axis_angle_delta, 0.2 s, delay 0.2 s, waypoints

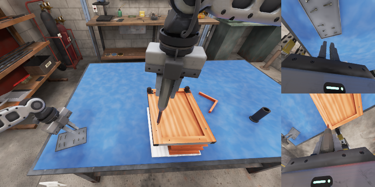R 340 -68 1153, 1 1 -100, -21 -98 -1, 29. L 387 331 841, 0 -37 -93, 97 -21 8, 12. Base. Head 0 45. Camera 121 0 1365, 71 0 -71, 0 -100 0

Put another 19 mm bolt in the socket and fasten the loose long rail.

right position: 0.0 0.0 0.1; rotation: -0.20 0.51 -0.83 0.4; gripper: 0.0
left position: -0.3 6.2 0.3; rotation: 0.29 -0.21 -0.93 51.9
base: 0.0 0.0 0.0
head: -0.1 0.0
